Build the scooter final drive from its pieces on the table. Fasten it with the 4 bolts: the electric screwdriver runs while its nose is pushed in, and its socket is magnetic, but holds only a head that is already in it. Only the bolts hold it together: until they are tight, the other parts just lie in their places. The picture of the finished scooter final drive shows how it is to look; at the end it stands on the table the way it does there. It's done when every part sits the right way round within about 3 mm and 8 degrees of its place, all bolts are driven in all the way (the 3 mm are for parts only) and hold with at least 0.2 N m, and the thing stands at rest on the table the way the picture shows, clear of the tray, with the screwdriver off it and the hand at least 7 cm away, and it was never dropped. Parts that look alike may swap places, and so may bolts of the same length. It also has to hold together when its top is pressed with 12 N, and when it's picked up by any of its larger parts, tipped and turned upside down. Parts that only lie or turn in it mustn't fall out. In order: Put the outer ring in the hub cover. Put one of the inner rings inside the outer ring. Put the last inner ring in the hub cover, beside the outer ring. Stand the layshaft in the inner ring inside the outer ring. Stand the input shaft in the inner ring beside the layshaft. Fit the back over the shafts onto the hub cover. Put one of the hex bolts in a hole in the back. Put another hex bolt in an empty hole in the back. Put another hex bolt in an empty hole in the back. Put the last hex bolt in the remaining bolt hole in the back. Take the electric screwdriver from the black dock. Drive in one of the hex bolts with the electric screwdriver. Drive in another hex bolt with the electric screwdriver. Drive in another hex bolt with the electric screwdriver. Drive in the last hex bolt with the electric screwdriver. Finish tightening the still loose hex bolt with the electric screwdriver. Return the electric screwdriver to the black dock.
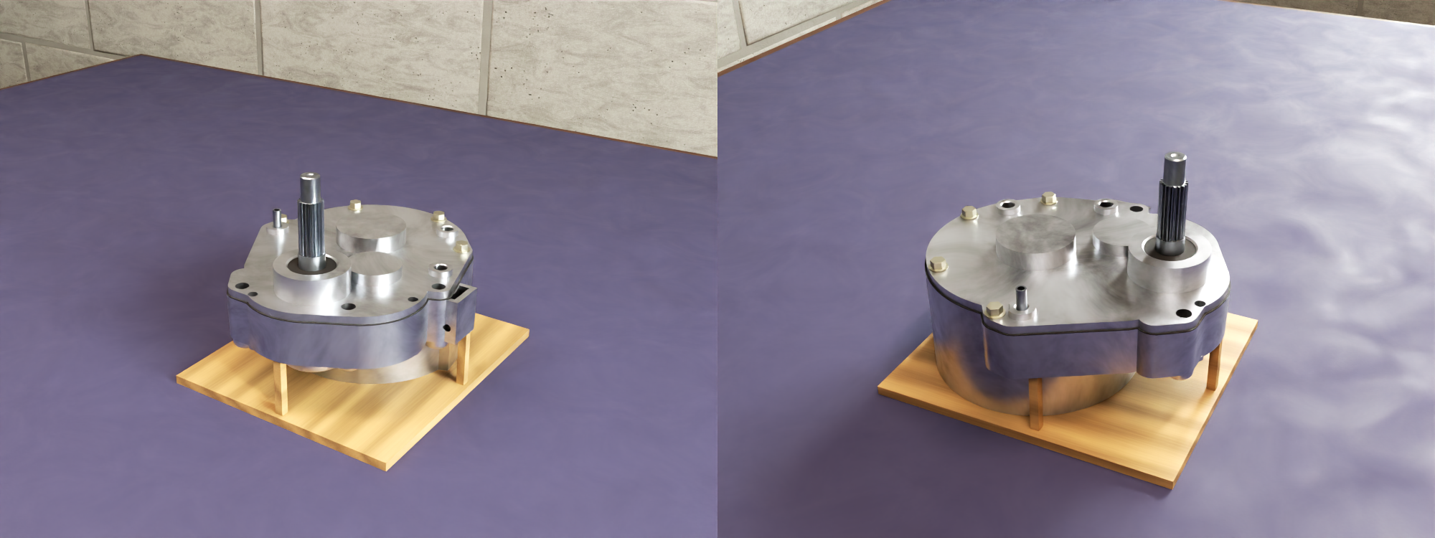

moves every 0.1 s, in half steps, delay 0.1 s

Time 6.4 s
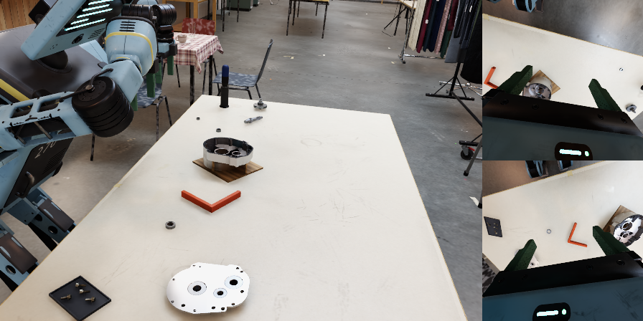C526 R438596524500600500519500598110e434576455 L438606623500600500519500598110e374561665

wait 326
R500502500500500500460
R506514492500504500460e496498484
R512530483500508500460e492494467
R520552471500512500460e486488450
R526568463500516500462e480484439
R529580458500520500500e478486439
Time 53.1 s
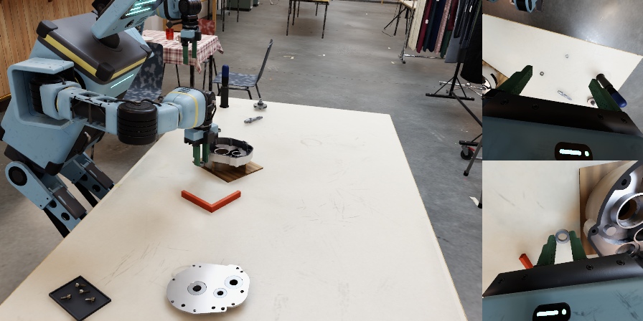C526 R475662567500600500566500575027e440601498 L453606697500600500519500598110e389561740

hold
hold
hold
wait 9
R502484501
R505464505500502500500
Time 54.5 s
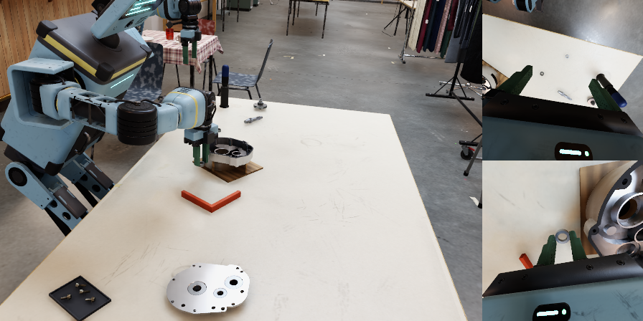C526 R475661567500600500566500575027e440600498 L453606697500600500519500598110e389561740

R510438508500506500500
R514416509500508500500
R515400511500508500500e506446517
R515394513500508500500
R521394520500510500500
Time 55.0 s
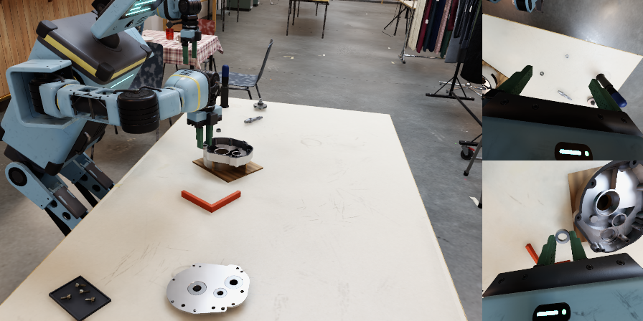C526 R479637570500600500571500571027e442588502 L453606697500600500519500598110e389561740

R531398526500516500500
R552424539500526500500
R572460555500536500500e527468588
R579504560498538500500 Le500502500
R577538556500536498500
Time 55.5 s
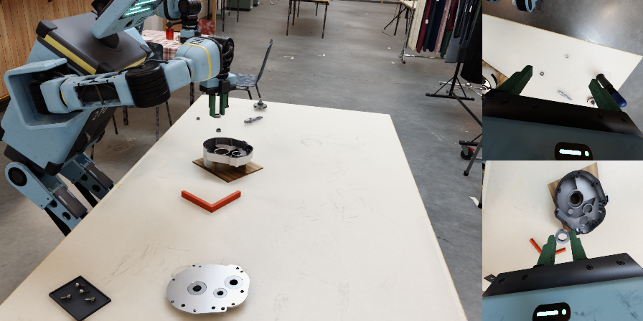C526 R492621580499600500585501553027e447579521 L453606697500600500519500598110e389562740

R564566545499530496500
R545594533500522498500
R527594520501514498500
R517588510501508498500
R509568504
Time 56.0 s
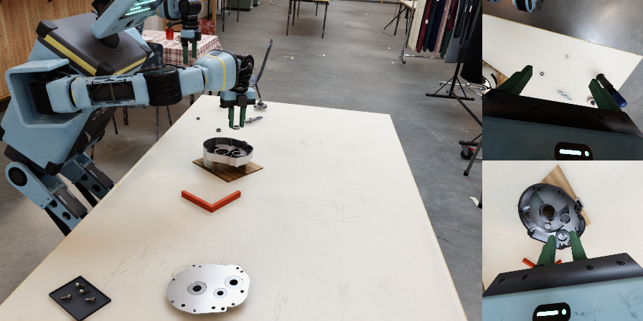C526 R504641589500600500594500533027e452590533 L453606697500600500519500598110e389561740

R503552503
R500532502
hold
hold
hold
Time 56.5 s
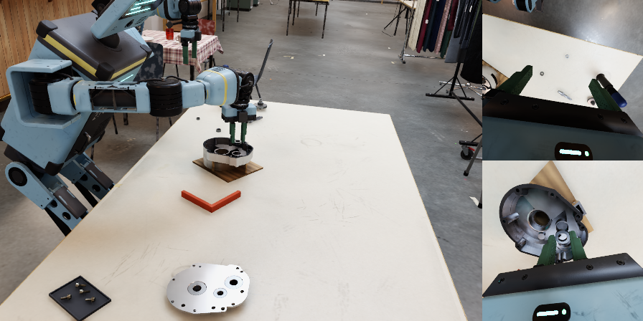C526 R505650590500600500594499533027e452595534 L453606697500600500519500598110e389561740

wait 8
R500506500
R500522498
R498538499
R500540500
R500532500
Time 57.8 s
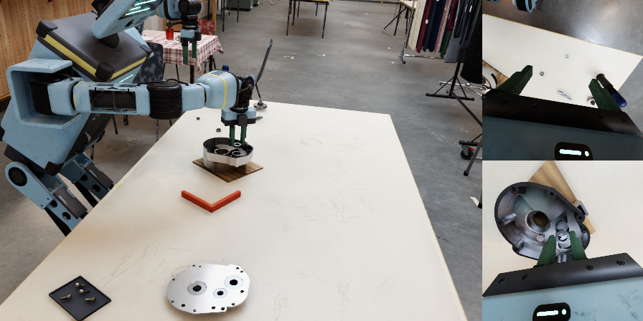C526 R505656590500600500594500533027e452598533 L453606697500600500519500598110e389561740

R500516502
hold
R500500500
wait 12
R500502500
R500506500e501496504
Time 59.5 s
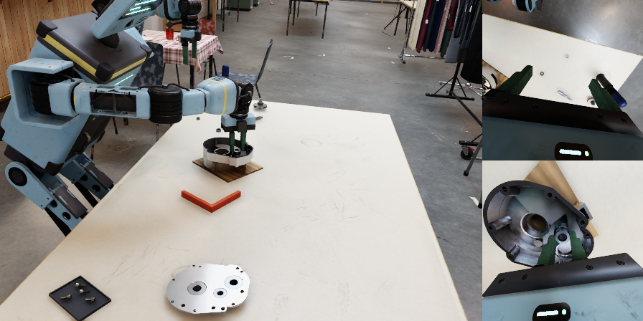C526 R505659590500600500594499533027e452600533 L453606697500600500519500598110e389561740

R500510500
R500512502
hold
R500502500
hold
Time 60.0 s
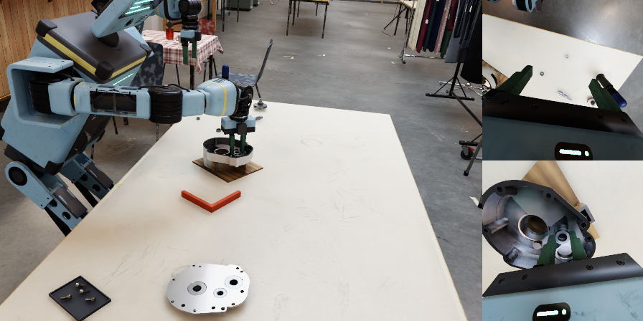C526 R505661590500600500594499533027e452600534 L453606697500600500519500598110e389561740

hold
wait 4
R500500500500502500515
R500500500500502500508
hold
hold
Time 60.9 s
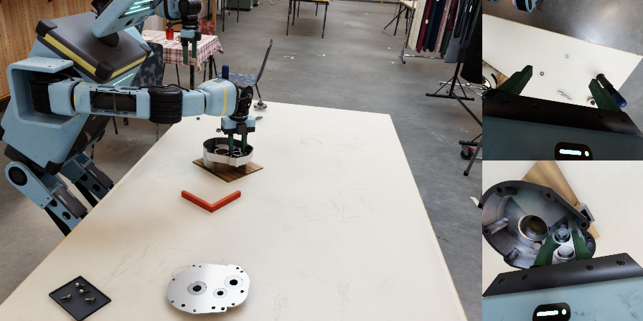C526 R505661590500600500595499532035e452600534 L453606697500600500519500598110e389561740

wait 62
R499486502
R499466502
R498446499500498500500
R496434493
R486434476500492500500
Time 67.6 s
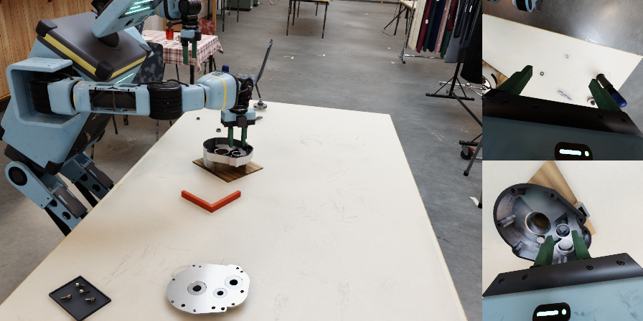C526 R504651590501600500594499533035e452595533 L453606697500600500519500598110e389561740

R473444453498484500500e489464443
R461458431498478500500
R452472419500476502500
R447478412500474502500e464486399
R448478409500472502500
